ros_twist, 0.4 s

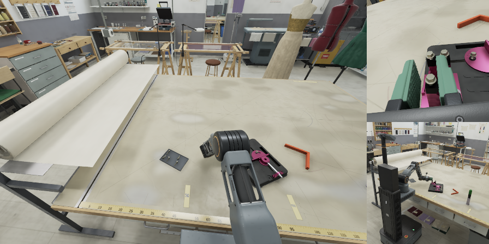R 643 -74 863, 50 -86 -3, -86 -50 5, 23. Base. Camera 25 174 1502, 76 7 -64, 9 -100 0

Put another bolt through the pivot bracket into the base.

twist: {linear: {x: -0.014, y: 0.028, z: 0.009}, angular: {x: 0.00, y: 0.00, z: 0.00}}
gripper: {position: 0.023}
cmd_vel: {linear: {x: 0.000, y: 0.000}, angular: {z: 0.000}}
